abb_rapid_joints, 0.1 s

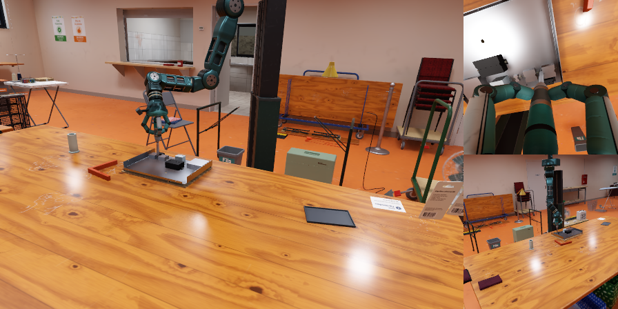R joints -21 12 84 40 -92 98, 403 198 125, -1 0 -100, 28 -96 0, 24, tips 0 -21 135, 18 10 134, -17 10 134. Torso joints 815. Base. Camera 231 1474 494, -12 -93 -34, -99 11 5
MoveAbsJ [-20.6,11.6,84.5,40.2,-91.9,97.7], vmax, fine, tool0;
g_MoveTo 24.0;
Set_thumb [0.0,-20.9,134.7];
Set_index [18.2,10.5,134.1];
Set_middle [-16.5,9.5,133.7];
Set_torso [815.5];
Set_base [0.0,0.0,0.0];

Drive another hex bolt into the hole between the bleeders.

g_MoveTo 8.9;
Set_thumb [1.0,-8.8,125.8];
Set_index [2.2,-4.5,119.1];
Set_middle [-5.5,7.5,126.7];
Set_base [0.2,0.0,0.0];
